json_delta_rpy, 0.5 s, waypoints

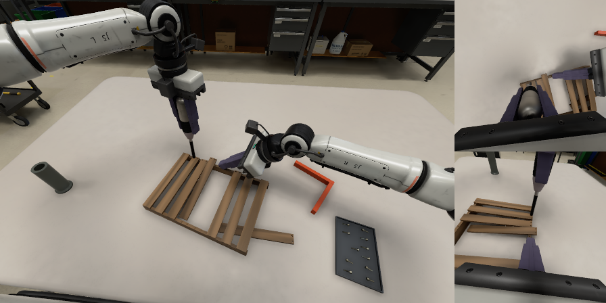R 510 60 41, 22 67 -71, 95 -30 1, 0. L 546 166 161, 3 -4 -100, -40 -92 3, 36. Base. Head 6 48. Camera 147 9 510, 67 7 -74, 11 -99 0

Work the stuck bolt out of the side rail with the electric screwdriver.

{"right": {"position": {"x": -1.9, "y": -3.9, "z": -30.6}, "rotation": {"roll": -2.7, "pitch": 1.2, "yaw": -0.4}}, "left": {"position": {"x": 0.0, "y": -3.5, "z": 15.9}, "rotation": {"roll": -3.8, "pitch": 1.4, "yaw": 0.1}, "grip": 0.00}, "base": {"forward": 0.0, "left": -0.1, "turn_left": 0.0}}
